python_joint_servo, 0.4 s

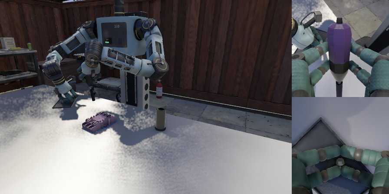R joints 54 27 -74 84 75 -96 -34, 405 -103 4, -35 1 -94, 4 100 0, 0, tips 19 -6 108, 19 7 108, -19 7 107, -19 -7 107. L joints 36 30 -37 103 95 -96 23, 380 37 163, -39 -66 -65, -86 51 -1, 27, tips 18 20 130, 19 -23 131, -19 -23 131, -19 20 130. Torso joints 671. Base. Camera 998 734 375, -82 -47 -34, -50 87 1
right.servo_j([0.934, 0.468, -1.287, 1.463, 1.309, -1.681, -0.590])
right.gripper.move(0.000)
right.move_thumb(0.019, -0.006, 0.108)
right.move_index(0.019, 0.007, 0.108)
right.move_middle(-0.019, 0.007, 0.107)
right.move_ring(-0.019, -0.007, 0.107)
left.servo_j([0.621, 0.522, -0.642, 1.790, 1.659, -1.674, 0.402])
left.gripper.move(0.027)
left.move_thumb(0.018, 0.020, 0.130)
left.move_index(0.019, -0.023, 0.131)
left.move_middle(-0.019, -0.023, 0.131)
left.move_ring(-0.019, 0.020, 0.130)
torso.move(0.671)
base.move(0.000, 0.000, 0.000)

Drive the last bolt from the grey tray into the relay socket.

right.servo_j([0.864, 0.532, -1.198, 1.517, 1.331, -1.592, -0.228])
right.move_thumb(0.019, -0.005, 0.107)
right.move_index(0.019, 0.005, 0.106)
right.move_middle(-0.019, 0.005, 0.106)
right.move_ring(-0.019, -0.005, 0.106)
left.servo_j([0.875, 0.379, -1.071, 1.823, 1.579, -1.794, 0.201])
left.gripper.move(0.012)
left.move_thumb(0.018, -0.006, 0.118)
left.move_index(0.018, 0.015, 0.111)
left.move_middle(-0.020, 0.016, 0.110)
left.move_ring(-0.020, -0.017, 0.107)
torso.move(0.670)
